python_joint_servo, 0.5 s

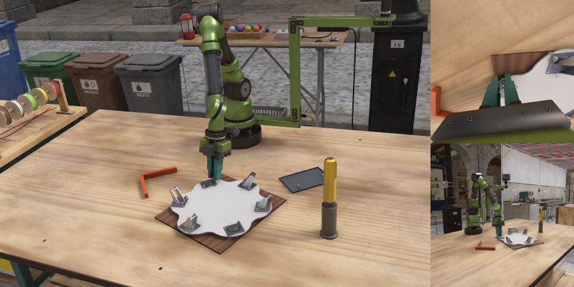R joints 17 18 28 136 -42 27 47, 317 29 33, 17 -6 -98, 24 97 -2, 14. Camera 1436 589 783, -80 -39 -45, -39 92 -10
arm.servo_j([0.300, 0.306, 0.487, 2.369, -0.726, 0.466, 0.817])
arm.gripper.move(0.014)

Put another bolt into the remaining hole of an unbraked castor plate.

arm.servo_j([0.388, 0.238, 0.574, 2.364, -0.608, 0.529, 0.670])
